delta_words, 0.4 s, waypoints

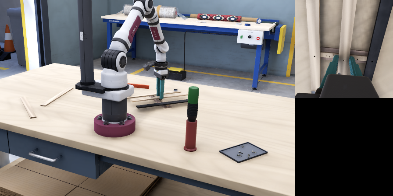R 74 564 1718, 0 100 0, 40 0 -92, 26. Camera 600, 1 32 95, 100 -2 0

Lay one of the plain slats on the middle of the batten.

R right 1 down 4 away 1 close 26
